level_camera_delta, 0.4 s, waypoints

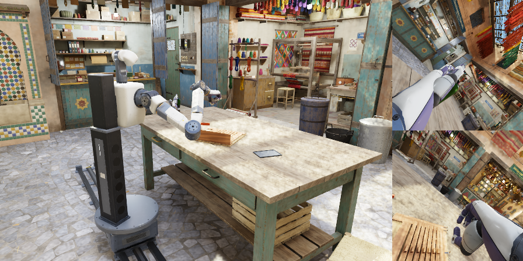R 138 348 1862, 32 91 28, 68 -42 60, 1, tips 17 35 106, 18 59 108, 6 43 74, -10 40 66, -21 39 60. L -123 428 2452, 83 -24 51, 56 19 -81, 30, tips 68 -91 84, 32 -134 105, 5 -137 115, -18 -120 113, -38 -94 100. Base. Camera 609, 0 28 96, 100 1 0

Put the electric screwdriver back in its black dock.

R500500500500499500499t500500500i500500501m500500500r500500500l500500500 L501500501501500500519t500503503i503488489m500480483r496472481l489471483 B500499500
